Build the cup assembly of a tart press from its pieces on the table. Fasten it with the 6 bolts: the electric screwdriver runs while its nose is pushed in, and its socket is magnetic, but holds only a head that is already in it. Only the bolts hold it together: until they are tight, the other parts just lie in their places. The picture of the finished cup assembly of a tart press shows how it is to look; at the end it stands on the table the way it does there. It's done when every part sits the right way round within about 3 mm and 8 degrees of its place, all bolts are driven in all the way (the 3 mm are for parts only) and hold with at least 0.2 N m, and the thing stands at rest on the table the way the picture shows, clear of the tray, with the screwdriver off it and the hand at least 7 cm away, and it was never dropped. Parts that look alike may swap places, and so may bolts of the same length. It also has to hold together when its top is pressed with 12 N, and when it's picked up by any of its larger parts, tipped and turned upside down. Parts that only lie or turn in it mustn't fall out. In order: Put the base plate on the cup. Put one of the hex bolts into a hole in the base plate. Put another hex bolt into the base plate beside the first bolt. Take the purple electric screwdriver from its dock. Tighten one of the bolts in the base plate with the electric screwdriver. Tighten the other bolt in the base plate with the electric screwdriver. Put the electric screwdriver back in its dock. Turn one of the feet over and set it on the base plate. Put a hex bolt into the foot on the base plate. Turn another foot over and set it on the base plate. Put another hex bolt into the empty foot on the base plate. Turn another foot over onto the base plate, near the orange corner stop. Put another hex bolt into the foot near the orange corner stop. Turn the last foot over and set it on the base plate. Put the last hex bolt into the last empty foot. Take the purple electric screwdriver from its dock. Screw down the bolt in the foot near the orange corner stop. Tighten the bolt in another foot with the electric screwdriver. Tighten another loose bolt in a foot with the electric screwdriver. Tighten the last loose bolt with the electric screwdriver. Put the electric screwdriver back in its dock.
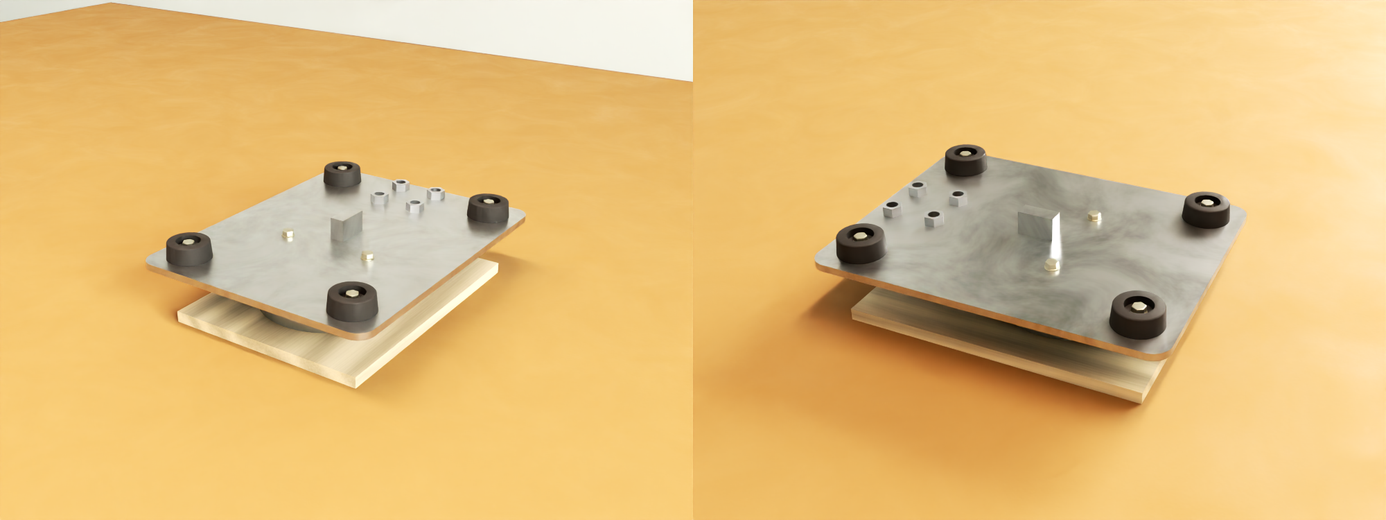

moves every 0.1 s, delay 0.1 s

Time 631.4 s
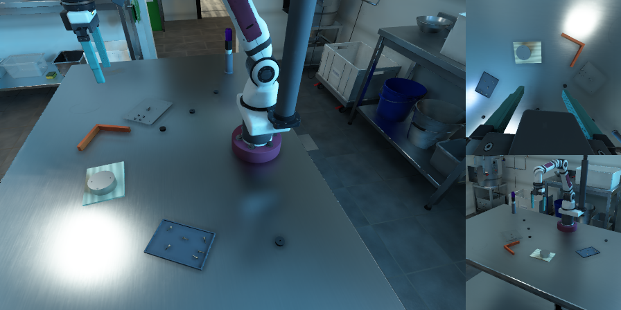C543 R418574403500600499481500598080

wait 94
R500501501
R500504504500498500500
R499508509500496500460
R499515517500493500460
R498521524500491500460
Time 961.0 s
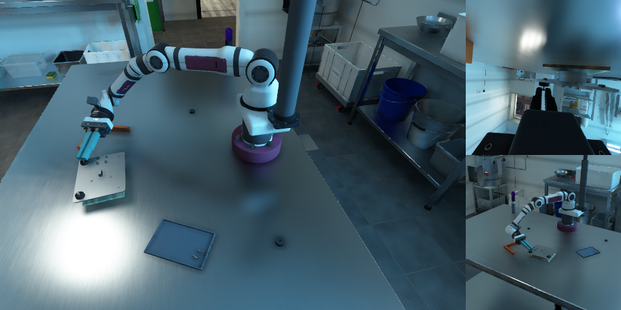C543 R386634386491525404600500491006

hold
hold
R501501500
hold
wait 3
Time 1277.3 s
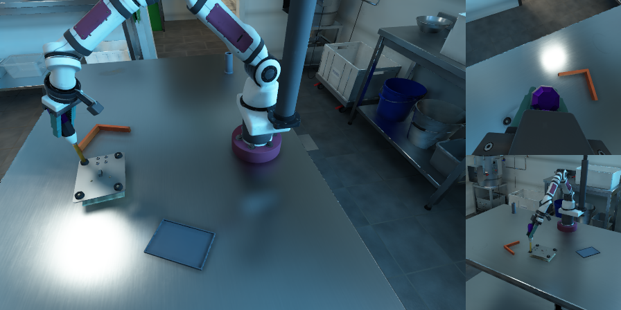C543 R382609389453587517536501593032

hold
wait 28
R500503500
R500500500
R500498500
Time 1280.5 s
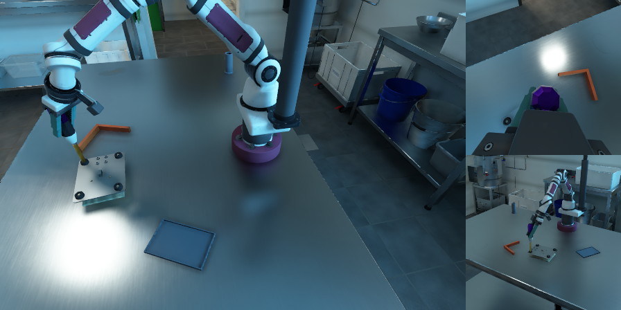C543 R382609389453587517536501593032

R500497501
R500495501
R500492500
R501489500
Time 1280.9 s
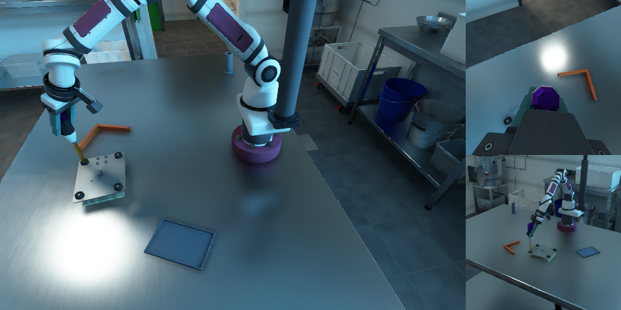C543 R382608389453587517536502593032

R501491501
R504492506500501499500
R509491514501502498500
R515490524501503498500
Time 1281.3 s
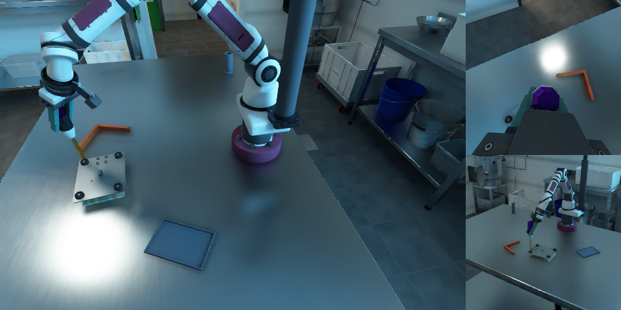C543 R383604390454587517537501593032

R520491536502504497500
R526492544502504495500
R529494549502505494500
R531495550501505494500
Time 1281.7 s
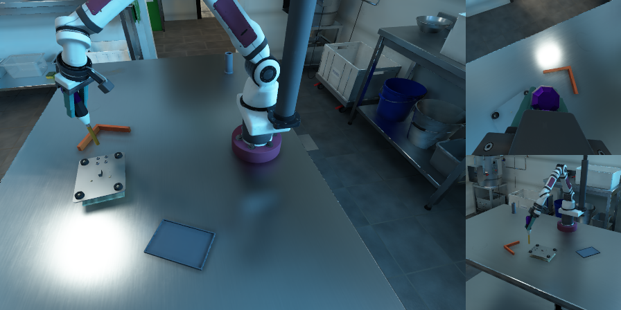C543 R391601404458588520541498591032

R531495549501505495500
R531495548501505495500
R531495549500505495500
R532494550500504495500
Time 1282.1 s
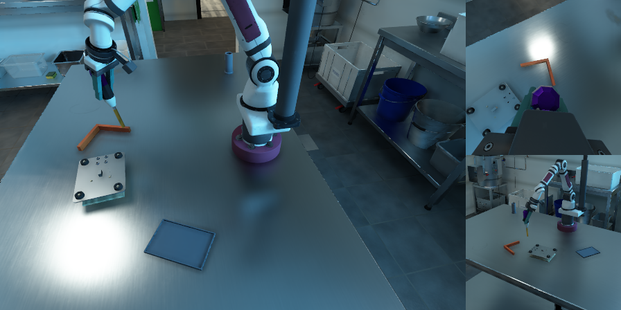C543 R403599424465591523546495589032

R532493549499504495500
R531494548499504496500
R530494547499504496500
R530495547499503496500
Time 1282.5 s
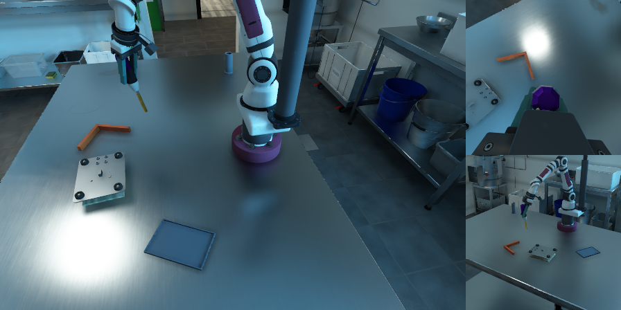C543 R416597444472593523550494586032

R530495547499502497500
R531495547498502498500
R530495547498503498500
R530494547
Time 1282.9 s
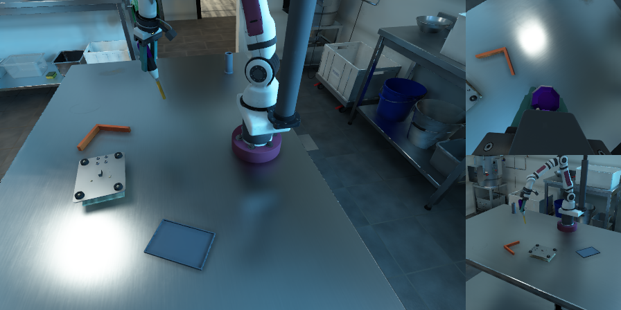C543 R428595463475595520552495585032

R530494548499502499500
R530494549498501500500
R528494549498501500500
R528493549499501500500
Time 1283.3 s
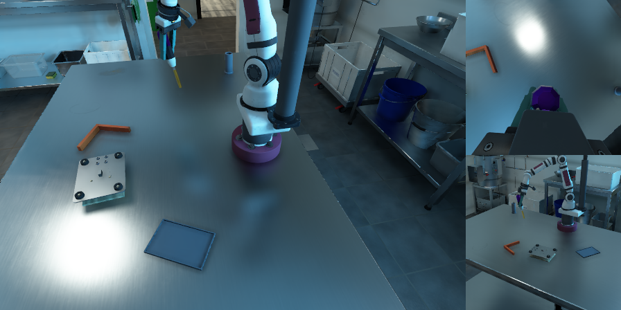C543 R441593483476596517554498584032

R528494549499501501500
R529495549500501502500
R529495548500501502500
R529495548500501502500
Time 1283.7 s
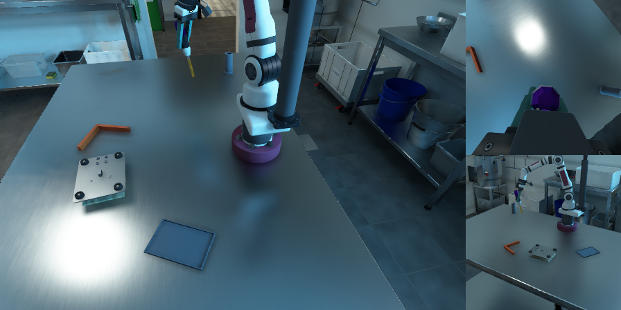C543 R452591503475596515555502584032

R529495548501500503500
R528495547502500504500
R528495548502500504500
R528496549502500504500
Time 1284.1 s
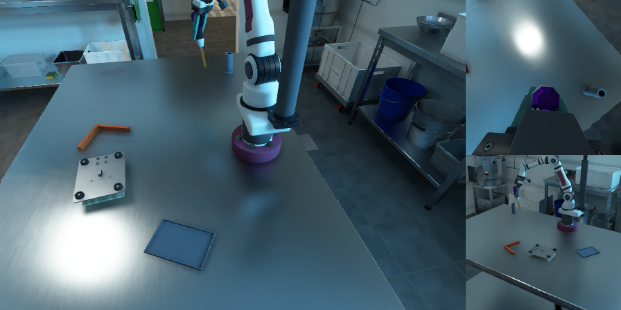C543 R463589522470594514555505584032

R529495550503500504500
R530494550504499504500
R530493550504499504500
R529494549505500504500
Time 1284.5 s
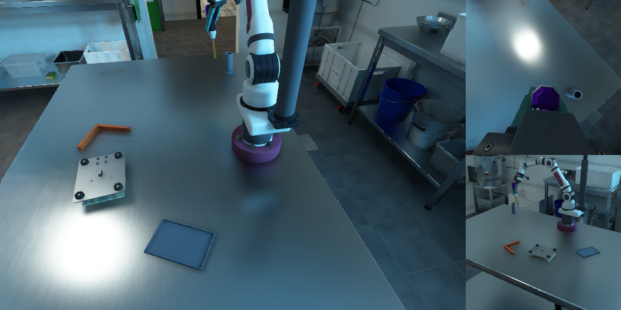C543 R475587542465592516553506584032

R528494549506500504500
R526496545506499504500
R521500537505499503500
R515506526504500502500
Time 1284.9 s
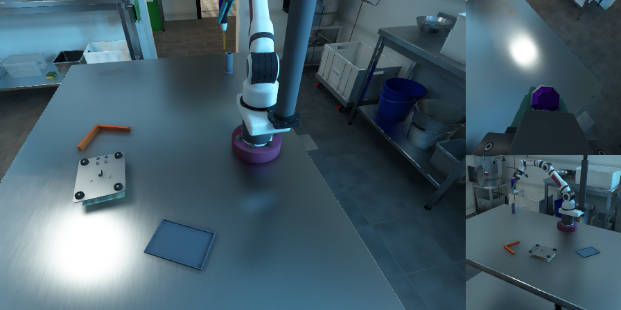C543 R486585562459589521552504586032

R508512516
R504517508
R502520503501500501500
R501521500
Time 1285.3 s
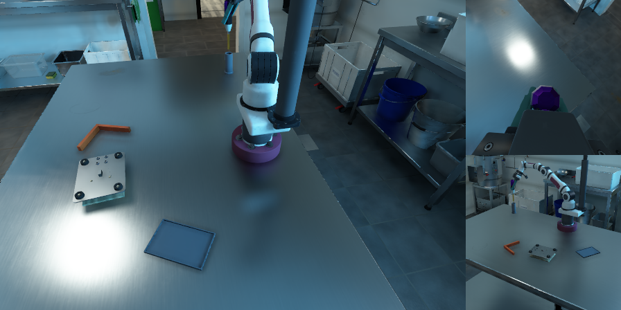C543 R490590569458587524552502586032

R501520499
R500520499
R500522500
R500526500
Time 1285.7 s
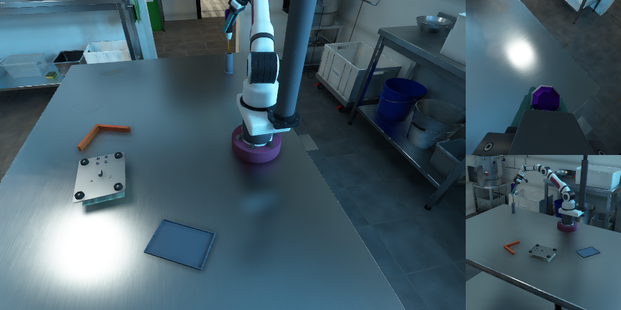C543 R490599569457587524551502586032

R499528499
R499527499
R500523499
R501518500
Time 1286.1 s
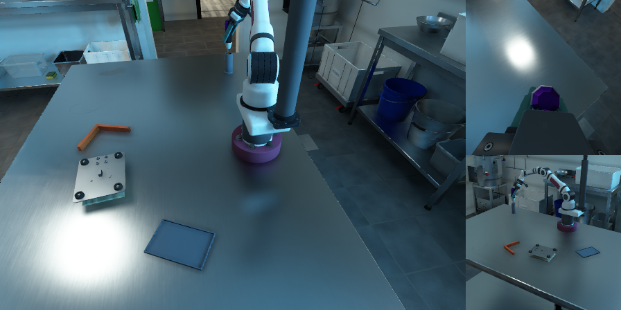C543 R490610569457587524551502586032

R501512500
R500508500
R500504500
R500502500
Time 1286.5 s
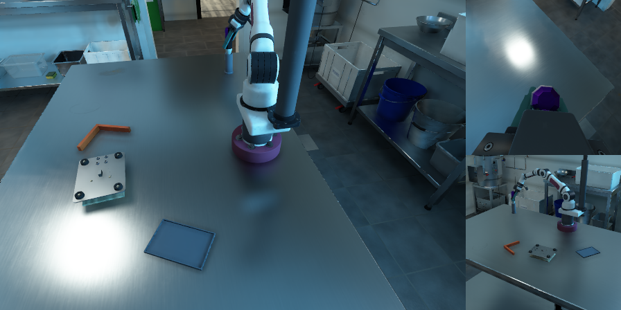C543 R490616569457587524551502586032

hold
hold
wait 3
R500501501500500500518
hold
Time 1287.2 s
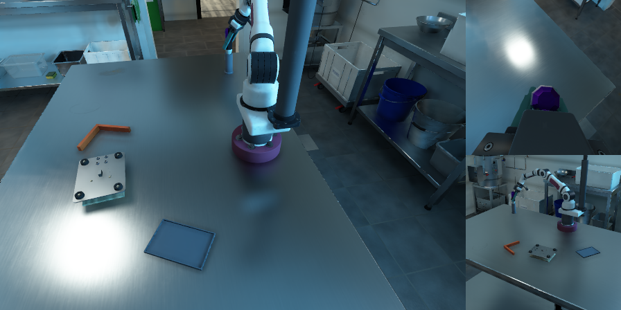C543 R490617569457587524551502586032

hold
hold
R500497500
R500493500
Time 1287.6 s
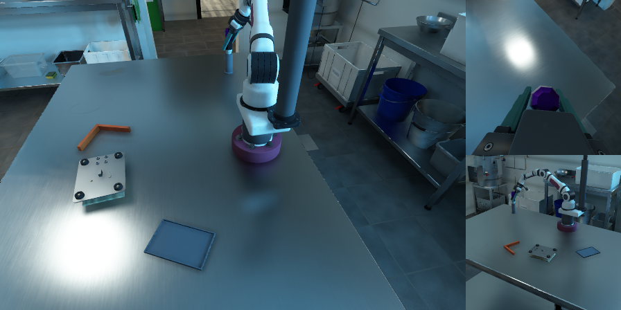C543 R490617569457587524551502586050

R500486500
R500476500
R499468500
R499462500
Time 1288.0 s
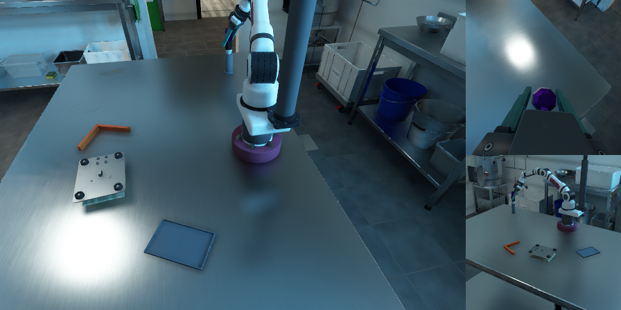C543 R490611569457587524551502586050

R499461499
R499463499500500500500
R499470500
R500478500
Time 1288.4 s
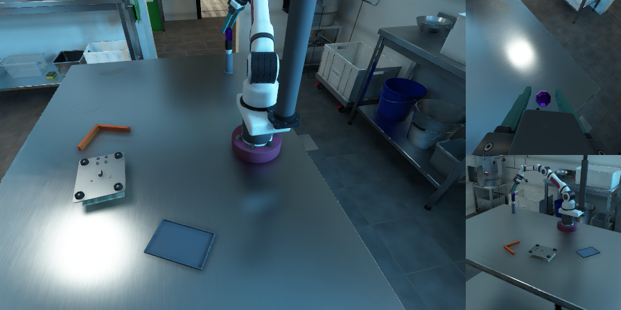C543 R490596569457587524552502586050

R501487500
hold
R500499500
hold
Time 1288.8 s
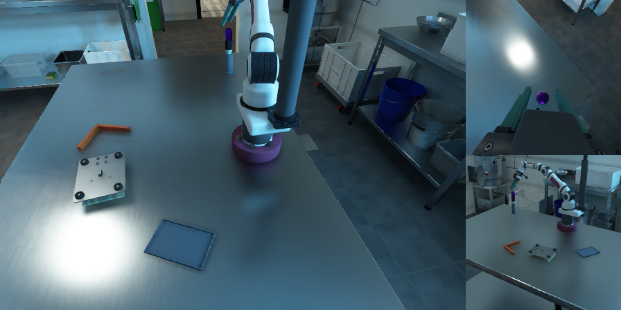C543 R490589569457587524552502586050

hold
hold
hold
hold
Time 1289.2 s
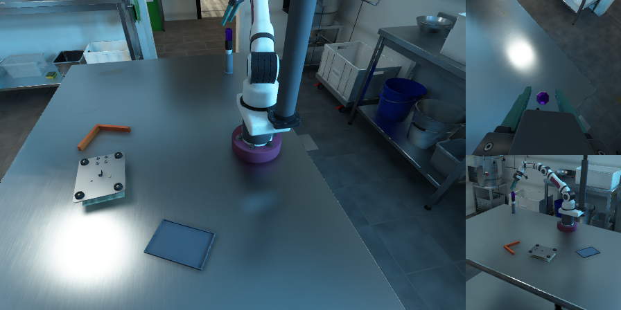C543 R490589569457587524552502586050

hold
hold
hold
hold
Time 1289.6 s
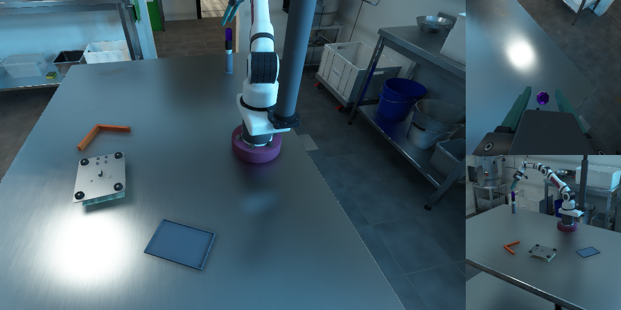C543 R490589569457587524552502586050

done
